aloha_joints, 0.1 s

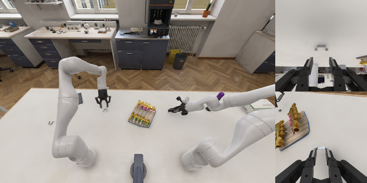R joints -62 58 -52 132 -11 5 73, 425 -277 56, 29 62 -73, 62 -70 -34, 25. L joints -9 62 -16 70 6 92 -14, 454 313 57, -68 -10 -73, 15 -99 0, 44. Camera -81 2 826, 68 2 -73, 3 -100 0
[-0.159, 1.087, -0.277, 1.226, 0.099, 1.597, -0.251, 0.52, -1.087, 1.021, -0.904, 2.309, -0.195, 0.082, 1.279, 0.30]

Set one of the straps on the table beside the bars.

[-0.159, 1.087, -0.278, 1.227, 0.098, 1.596, -0.251, 0.52, -1.203, 1.303, -0.978, 2.296, 0.009, 0.038, 1.492, 0.00]
